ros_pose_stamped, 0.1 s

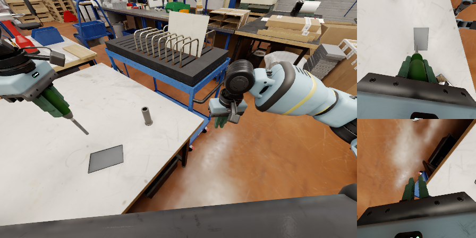R 473 -191 171, 0 0 -100, 0 100 0, 12. L 472 328 300, 0 0 -100, -100 -2 0, 30. Base. Camera 191 -6 549, 65 -5 -76, -8 -100 0
right_pose: {position: {x: 0.4729, y: -0.1909, z: 0.1712}, orientation: {x: 0.000, y: 1.000, z: 0.001, w: 0.000}}
right_gripper: {position: 0.0117}
left_pose: {position: {x: 0.4719, y: 0.3278, z: 0.3005}, orientation: {x: 0.715, y: -0.699, z: 0.001, w: 0.001}}
left_gripper: {position: 0.0302}
base: {forward: 0.0000, left: 0.0000, turn_left: 0.000}

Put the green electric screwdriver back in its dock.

right_pose: {position: {x: 0.4727, y: -0.1909, z: 0.1713}, orientation: {x: -0.001, y: 1.000, z: 0.001, w: 0.000}}
left_pose: {position: {x: 0.4718, y: 0.3279, z: 0.3013}, orientation: {x: 0.715, y: -0.699, z: 0.001, w: 0.001}}
left_gripper: {position: 0.0010}
base: {forward: 0.0001, left: -0.0001, turn_left: 0.000}
